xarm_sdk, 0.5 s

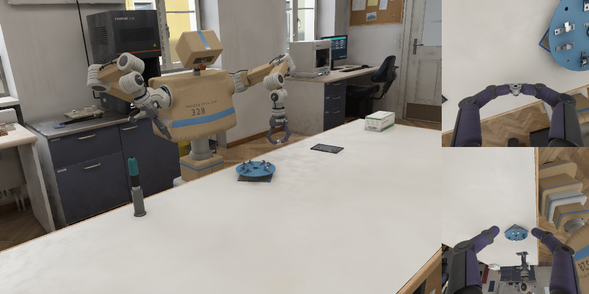R 350 -399 276, 10 43 -90, -97 25 1, 56, tips 0 -36 146, 0 36 146. L 408 182 101, 0 0 -100, -35 -94 0, 14, tips 0 16 129, 0 -14 130. Base. Camera 1539 -1070 643, -75 59 -31, 63 77 -7
right.set_servo_cartesian([349.9, -398.8, 275.5, 179.1, 26.0, -105.1])
right.set_gripper_position(378)
right.move_thumb(0.0, -36.5, 146.4)
right.move_index(0.0, 36.2, 146.0)
left.set_servo_cartesian([408.4, 182.3, 100.7, 179.7, 0.0, -20.6])
left.set_gripper_position(94)
left.move_thumb(0.0, 16.1, 129.3)
left.move_index(0.0, -14.5, 130.3)
base.move(0.0, 0.0, 0.0)

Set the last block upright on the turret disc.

right.set_servo_cartesian([349.8, -399.1, 275.5, 179.0, 26.0, -105.1])
right.set_gripper_position(380)
right.move_thumb(0.0, -36.4, 146.4)
right.move_index(0.0, 36.5, 146.1)
left.set_servo_cartesian([408.3, 182.1, 100.8, 179.8, 0.0, -20.5])
left.set_gripper_position(0)
left.move_thumb(0.0, 6.8, 124.6)
left.move_index(0.0, 0.8, 121.6)
base.move(-1.1, -133.5, -0.1)
